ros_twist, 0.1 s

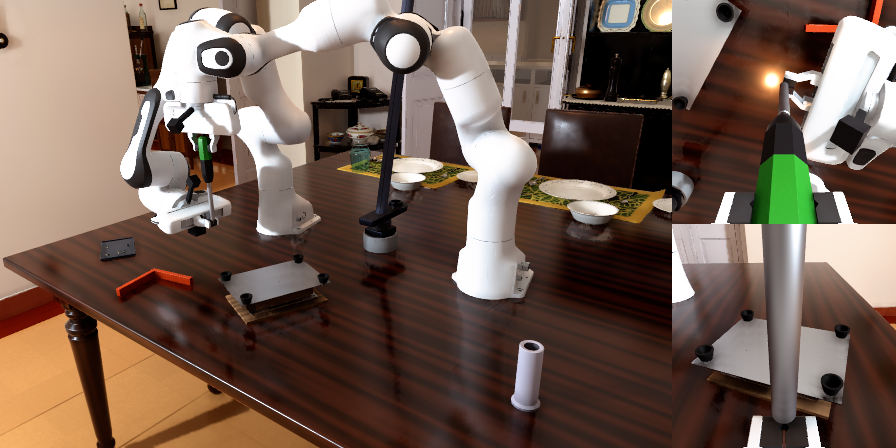R 420 -237 154, 4 99 -10, 100 -4 0, 2. L 421 -227 352, 0 0 -100, 23 -97 0, 28. Camera 1250 854 632, -73 -59 -35, -63 78 -2

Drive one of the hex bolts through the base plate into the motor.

right_twist: {linear: {x: 0.000, y: 0.000, z: 0.000}, angular: {x: 0.00, y: 0.00, z: 0.00}}
right_gripper: {position: 0.000}
left_twist: {linear: {x: 0.000, y: 0.000, z: 0.000}, angular: {x: 0.00, y: 0.00, z: 0.00}}
left_gripper: {position: 0.000}
